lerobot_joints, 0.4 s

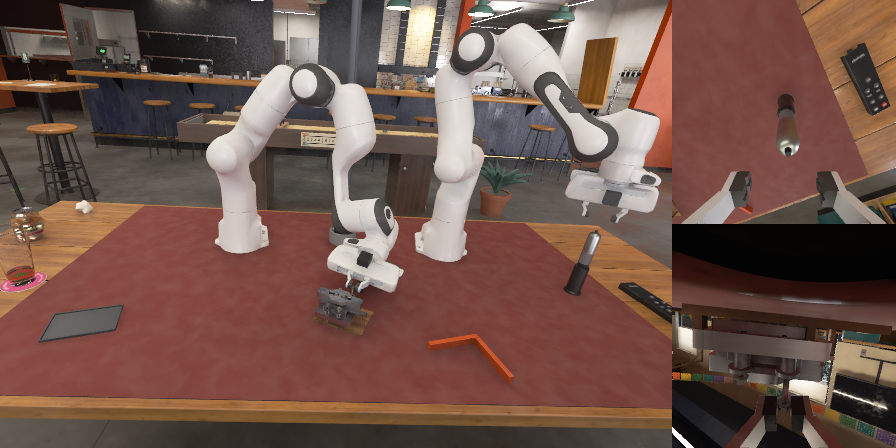R joints 80 37 -11 125 -76 73 -26, 398 9 73, 87 -43 -23, 42 90 -11, 11. L joints -52 -18 -6 150 -3 48 94, 273 708 257, -1 0 -100, 50 87 0, 55. Camera 1167 -93 597, -91 5 -41, 3 100 6
{"right_j1.pos": 79.9, "right_j2.pos": 37.0, "right_j3.pos": -11.0, "right_j4.pos": 125.2, "right_j5.pos": -76.4, "right_j6.pos": 73.4, "right_j7.pos": -26.0, "right_grip.pos": 13, "left_j1.pos": -52.2, "left_j2.pos": -18.2, "left_j3.pos": -6.3, "left_j4.pos": 150.2, "left_j5.pos": -3.0, "left_j6.pos": 47.9, "left_j7.pos": 93.9, "left_grip.pos": 68}

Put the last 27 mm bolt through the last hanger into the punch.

{"right_j1.pos": 79.9, "right_j2.pos": 37.9, "right_j3.pos": -10.8, "right_j4.pos": 124.8, "right_j5.pos": -76.4, "right_j6.pos": 73.3, "right_j7.pos": -25.5, "right_grip.pos": 8, "left_j1.pos": -52.2, "left_j2.pos": -18.2, "left_j3.pos": -6.3, "left_j4.pos": 150.2, "left_j5.pos": -3.0, "left_j6.pos": 47.9, "left_j7.pos": 93.9, "left_grip.pos": 68}
